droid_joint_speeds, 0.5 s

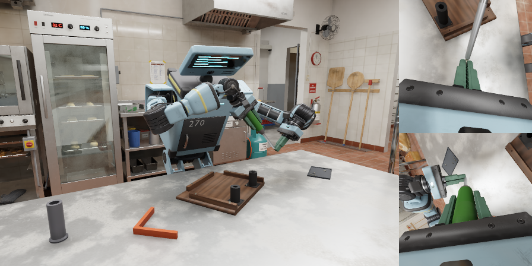R joints 110 23 -64 106 87 -74 86, 485 47 254, 11 63 -77, -5 -77 -64, 34. L joints 85 44 -47 99 102 -86 126, 502 160 134, -13 -65 -75, -98 18 1, 2. Torso joints 363. Base. Camera 1323 -665 421, -87 45 -19, 46 89 -1

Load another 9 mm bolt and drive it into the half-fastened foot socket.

[0.00, 0.00, 0.00, 0.00, 0.00, 0.00, 0.00, 0.79, 0.02, -0.02, 0.00, 0.01, 0.00, -0.01, 0.03, 0.97, 0.000, 0.000, 0.000, 0.000]
